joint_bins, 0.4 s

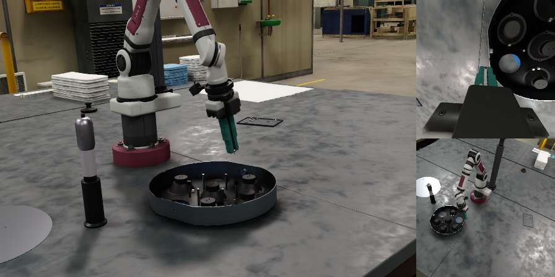R joints 0 26 122 13 40 -32, 333 57 88, -1 23 -97, 3 -97 -23, 6. Camera 1169 -741 435, -73 63 -27, 66 75 -5

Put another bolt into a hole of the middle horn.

163 131 121 93 114 106 13
